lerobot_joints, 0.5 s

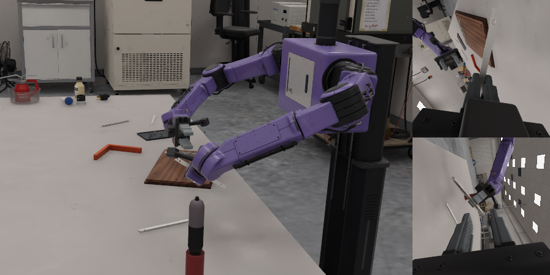R joints 64 40 91 92 10 -44 -13, 496 41 158, 0 100 -1, 0 1 100, 32. L joints 98 61 55 86 153 71 -72, 518 210 129, -1 -91 -42, 55 34 -76, 9. Torso joints 708. Base. Camera 871 1626 667, -25 -92 -29, -97 25 4
{"right_j1.pos": 63.6, "right_j2.pos": 40.2, "right_j3.pos": 91.2, "right_j4.pos": 91.8, "right_j5.pos": 9.7, "right_j6.pos": -44.4, "right_j7.pos": -12.6, "right_grip.pos": 34, "left_j1.pos": 97.9, "left_j2.pos": 60.6, "left_j3.pos": 54.9, "left_j4.pos": 86.0, "left_j5.pos": 152.8, "left_j6.pos": 71.4, "left_j7.pos": -71.7, "left_grip.pos": 10, "t1.pos": 707.8, "forward.pos": 0.0, "left.pos": 0.0, "turn_left.pos": 0.0}

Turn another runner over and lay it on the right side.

{"right_j1.pos": 62.8, "right_j2.pos": 40.1, "right_j3.pos": 91.9, "right_j4.pos": 91.5, "right_j5.pos": 8.9, "right_j6.pos": -44.7, "right_j7.pos": -12.2, "right_grip.pos": 34, "left_j1.pos": 72.7, "left_j2.pos": 50.9, "left_j3.pos": 81.6, "left_j4.pos": 78.7, "left_j5.pos": 164.3, "left_j6.pos": 73.2, "left_j7.pos": -47.8, "left_grip.pos": 0, "t1.pos": 709.9, "forward.pos": 0.0, "left.pos": 0.0, "turn_left.pos": 0.0}
